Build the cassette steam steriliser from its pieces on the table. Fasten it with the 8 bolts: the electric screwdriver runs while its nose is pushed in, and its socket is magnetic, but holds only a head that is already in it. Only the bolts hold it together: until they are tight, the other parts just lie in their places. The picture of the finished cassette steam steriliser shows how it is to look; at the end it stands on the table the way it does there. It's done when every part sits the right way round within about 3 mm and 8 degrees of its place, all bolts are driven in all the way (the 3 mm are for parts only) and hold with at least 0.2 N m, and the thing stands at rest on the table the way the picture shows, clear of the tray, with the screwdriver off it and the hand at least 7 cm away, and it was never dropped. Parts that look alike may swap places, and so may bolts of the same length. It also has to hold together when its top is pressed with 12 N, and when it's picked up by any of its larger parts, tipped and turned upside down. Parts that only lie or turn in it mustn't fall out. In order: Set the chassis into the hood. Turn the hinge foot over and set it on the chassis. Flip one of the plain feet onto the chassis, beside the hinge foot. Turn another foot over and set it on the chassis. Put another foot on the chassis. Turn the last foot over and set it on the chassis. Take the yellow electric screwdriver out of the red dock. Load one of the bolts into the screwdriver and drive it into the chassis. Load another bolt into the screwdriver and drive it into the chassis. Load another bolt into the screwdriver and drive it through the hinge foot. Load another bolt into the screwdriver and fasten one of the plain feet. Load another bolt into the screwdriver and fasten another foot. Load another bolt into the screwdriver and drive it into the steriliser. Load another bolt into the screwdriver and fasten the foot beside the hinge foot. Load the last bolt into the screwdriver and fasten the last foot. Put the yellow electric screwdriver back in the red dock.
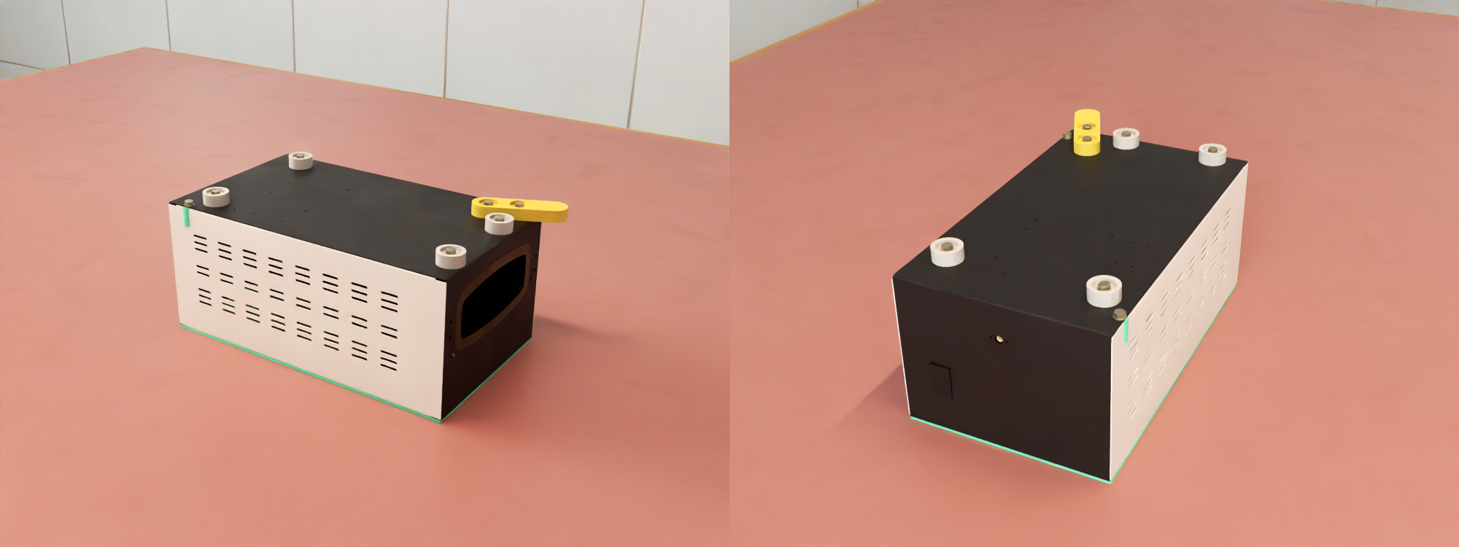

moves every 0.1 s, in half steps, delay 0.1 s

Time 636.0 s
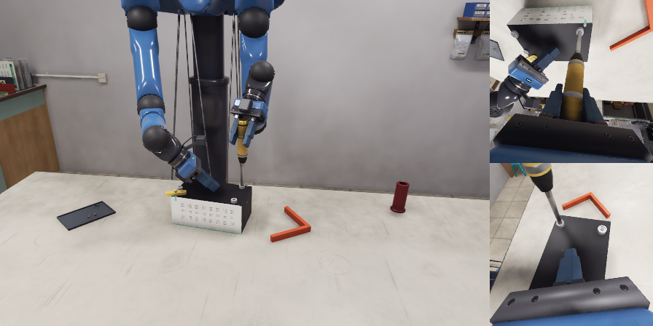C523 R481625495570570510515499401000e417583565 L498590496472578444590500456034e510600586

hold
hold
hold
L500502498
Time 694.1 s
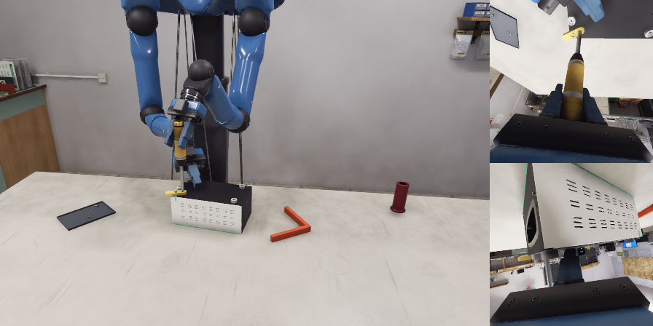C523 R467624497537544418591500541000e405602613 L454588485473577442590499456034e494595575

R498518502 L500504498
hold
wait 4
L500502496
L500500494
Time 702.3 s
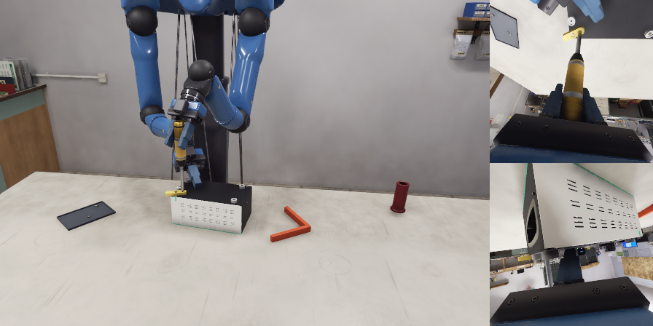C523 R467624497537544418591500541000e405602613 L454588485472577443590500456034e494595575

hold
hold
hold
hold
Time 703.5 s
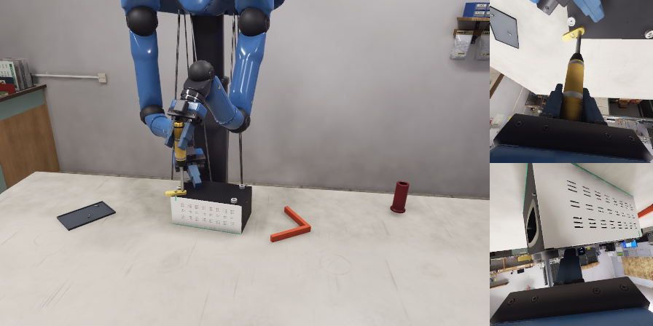C523 R467624498537544418591500541000e405602613 L454589485472577443590500456034e494595575

hold
hold
L500510498
hold
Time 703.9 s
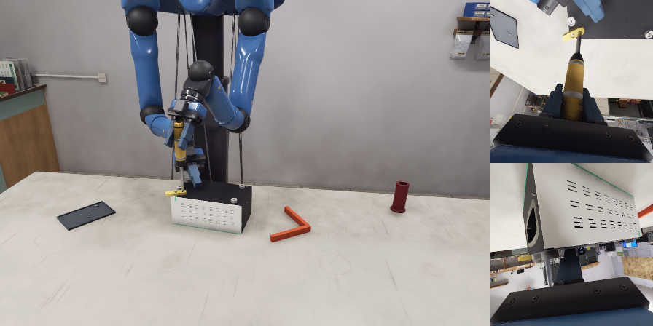C523 R467624498537544418591500541000e405602613 L454589485473577443590500456034e494595575

hold
hold
L502510498
hold
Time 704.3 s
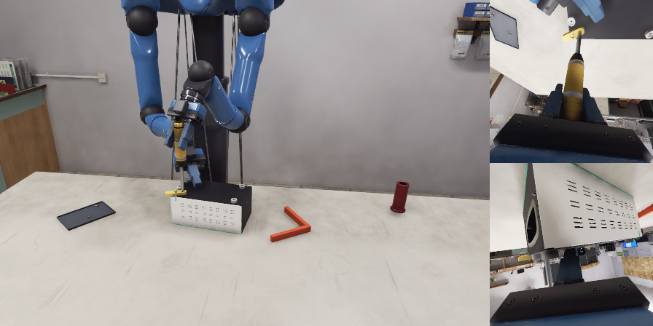C523 R467624498537544418591500541000e405602613 L454589485473577443590500456034e494595575

hold
L500510498
hold
hold
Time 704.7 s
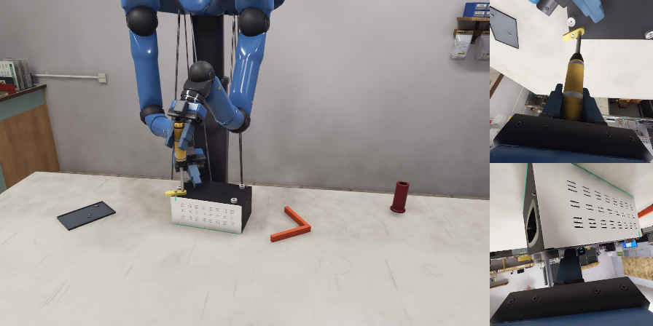C523 R467624498537544418591500541000e405602613 L454589485473577442590500456034e494595575

hold
L500510498
hold
hold
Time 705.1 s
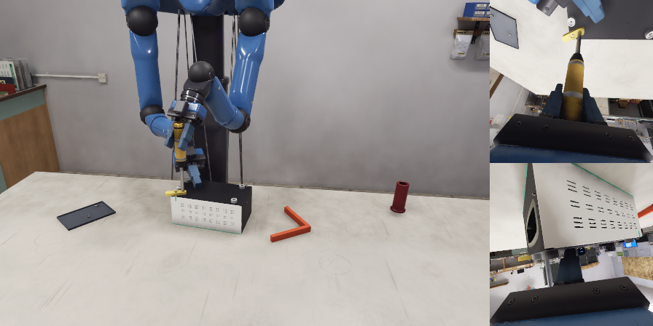C523 R467624498537544418591500541000e405602613 L454589485473577442590500456034e494595575

hold
hold
hold
L500510498
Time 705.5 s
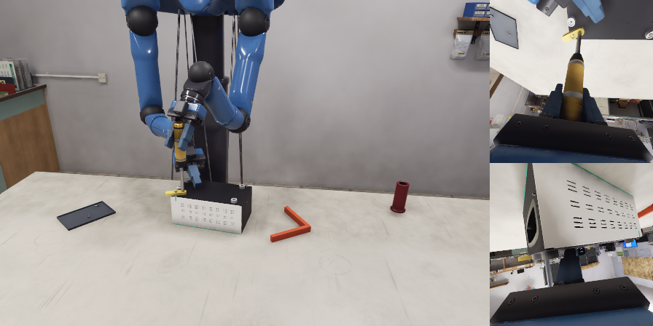C523 R467624498537544418591500541000e405602613 L454589485473577442590499456034e494595575

hold
hold
hold
hold
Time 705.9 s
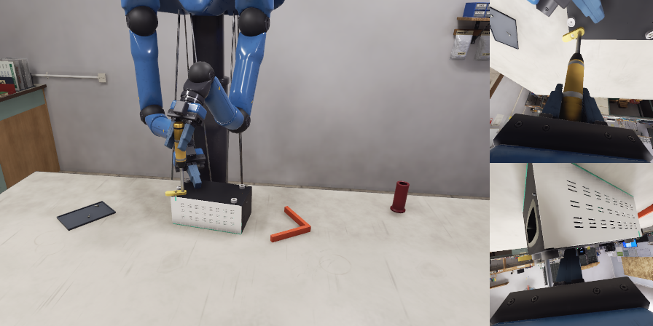C523 R467624498537544418591500541000e405602613 L454589485473577442590499456034e494595575

hold
hold
L500510498
hold
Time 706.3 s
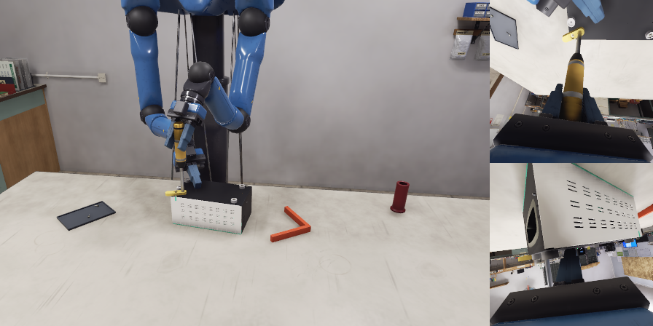C523 R467624498537544418591500541000e405602613 L454590485473577442590499456034e494595575

hold
hold
L502508500
hold
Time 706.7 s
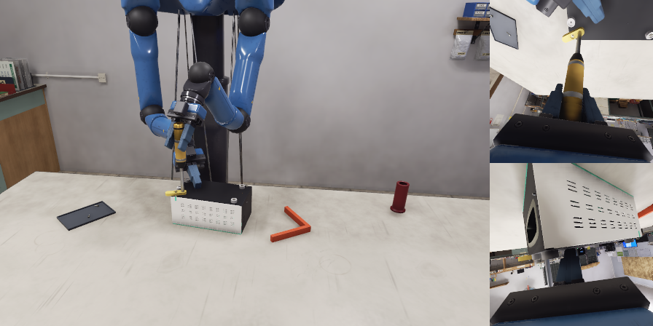C523 R467624498537544418591500541000e405602613 L454590485473577442590499456034e494595576

hold
L500508498
hold
hold
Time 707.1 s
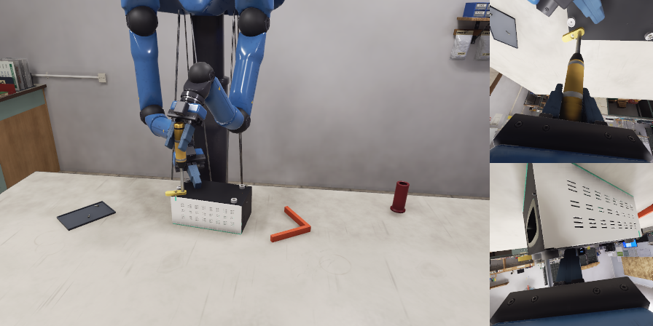C523 R467624498537544418591500541000e405602613 L454590485473577442590499457034e494595576

hold
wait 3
L500506498
L500500498
L500494498
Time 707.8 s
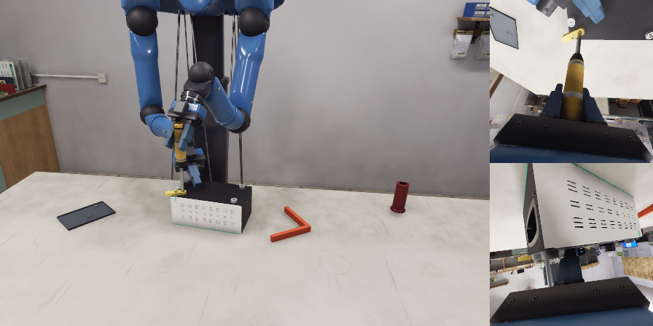C523 R467624498537544418591500541000e405602613 L454589485473577442590499457034e494595576

L500486498
L500478498
L500478500
L500484500
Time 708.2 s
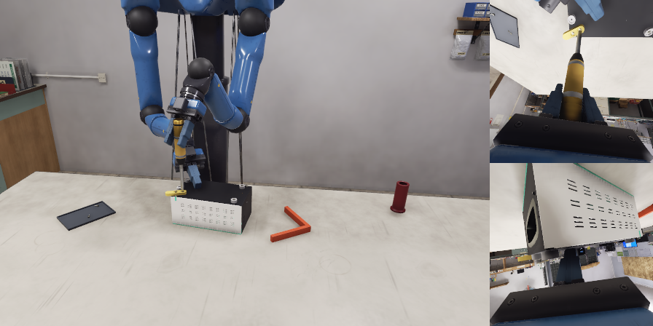C523 R467624497537544418591500541000e405602613 L454586485473577443590500456034e493594574

L500492500
hold
hold
hold
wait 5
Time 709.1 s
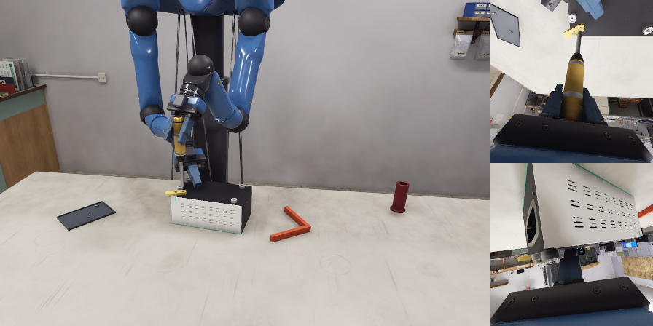C523 R467624497537544418591500541000e405602613 L454585485473577443590499456034e493594573

L502498498
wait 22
R496510506
R493502511
R485488515
R473474518502500500509
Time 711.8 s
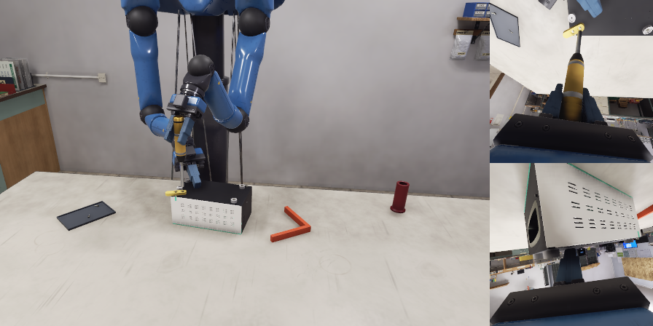C523 R467624498537545419591500541000e404603614 L454585484473577443590500456034e493594572

R455468511502506498500
R434472501504514494500
R421478491509526483500
R415486490514538473500
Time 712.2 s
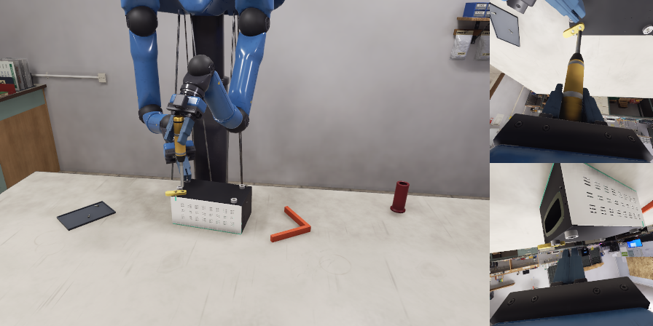C523 R457618500534546418593497537008e401603619 L454585484473577443590500456034e493594572

R419494490521548462500
R427498489529556454500
R435498490530558448500
R439502494530558446500
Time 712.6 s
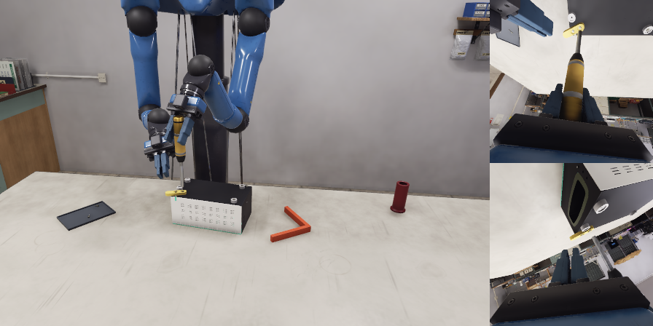C523 R439617498519553417594467500008e401603619 L454585484473577443590500456034e493594572

R444504496530560446500
R445504494528562446500
R445504494526564448500
R444504496527566450500
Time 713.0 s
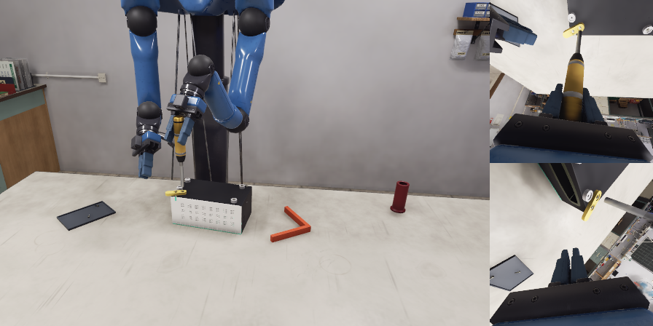C523 R426617496508566425562438452008e402603614 L454585484473577443590500456034e493594572

R446504496525568452500
R448504496525570454500
R448502498523572456500
R450504497523574460500
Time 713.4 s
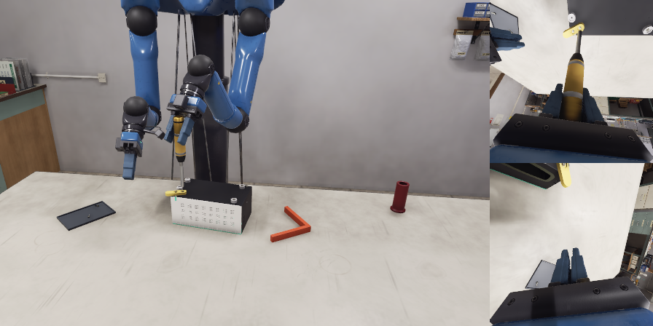C523 R413618495500578438503438422008e403602605 L454585484473577443590500456034e493594572

R450508497526574464500
R450512499528576468500
R452520501532574474500
R456528505541570479500
